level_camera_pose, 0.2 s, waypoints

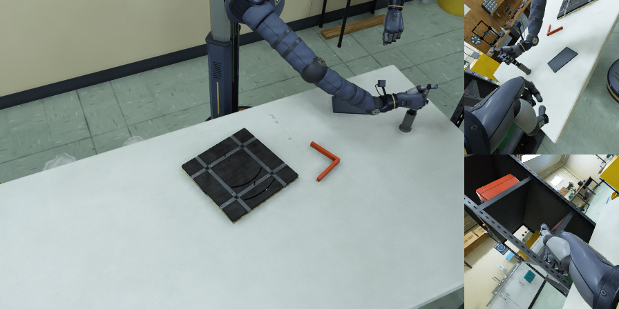R 746 1171 1330, 73 -14 67, 64 -20 -74, 0, tips 54 100 78, 22 35 62, 6 31 59, -11 27 54, -27 39 71. L 654 1211 1644, 0 100 0, 15 0 99, 1, tips 18 -35 106, 18 -59 108, 6 -44 74, -10 -40 66, -21 -39 59. Base. Camera 1369, 0 77 64, 100 0 0
R686793582573486567564480426000t500500500i500500500m500500500r500500500l500500500 L664803661500600500515500599001t500500500i500500500m500500500r500500500l500500500 B500500500

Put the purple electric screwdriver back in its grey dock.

R686794582573487567564480426000i500501499m500502499r501501498l500501497 L663803661500600500515500599001r500500499
